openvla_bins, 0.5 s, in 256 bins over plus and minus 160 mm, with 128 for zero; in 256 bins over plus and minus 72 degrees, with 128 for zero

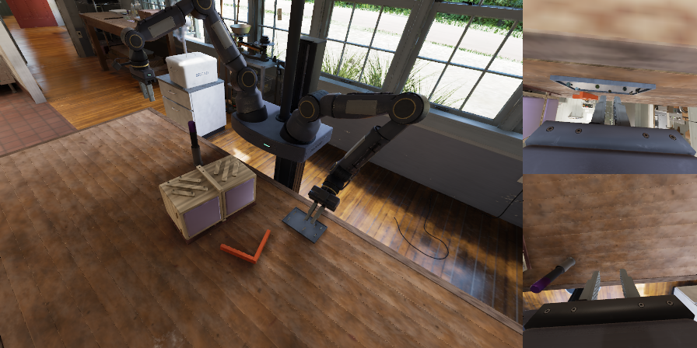R -492 -338 1020, -4 76 65, -76 -45 47, 36. L 184 170 876, -58 79 -19, 76 45 -47, 13. Base. Camera 725, 5 -76 -65

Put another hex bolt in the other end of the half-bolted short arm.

128 128 128 128 128 128 83 116 141 124 128 128 128 31 128 128 128
